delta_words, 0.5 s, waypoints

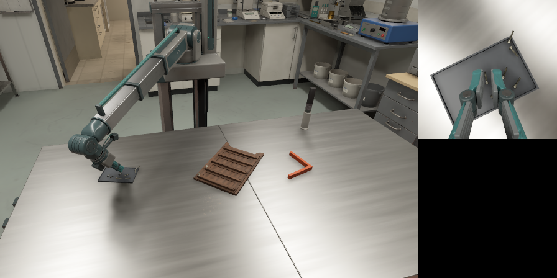R -375 729 894, 25 84 49, 89 0 -46, 10. Base. Camera 773, 0 55 84, 100 0 0

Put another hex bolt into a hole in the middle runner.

R left 1 down 23 away 1 cw 3 B500500500
